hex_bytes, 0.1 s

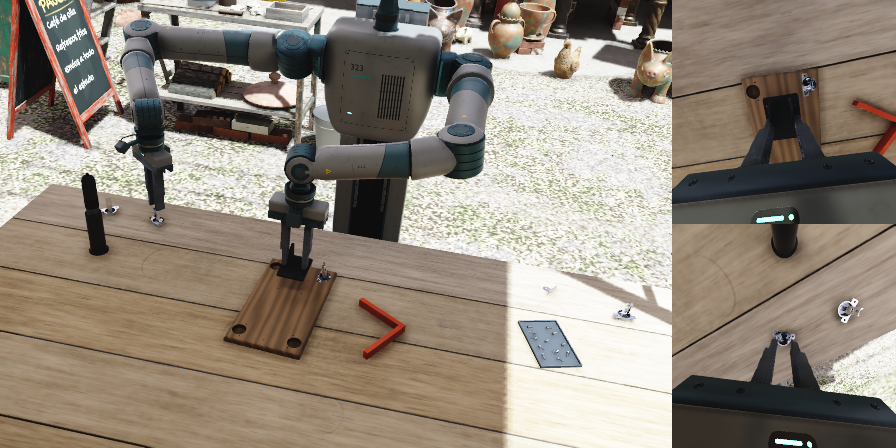R -413 916 1458, 0 100 0, -67 0 74, 25. L -28 893 1206, -2 100 1, 97 2 -24, 37. Base. Camera 982, 4 54 84, 100 -8 0

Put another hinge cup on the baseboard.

8027FF804800800800CED8027FE877800800800FF9800800800
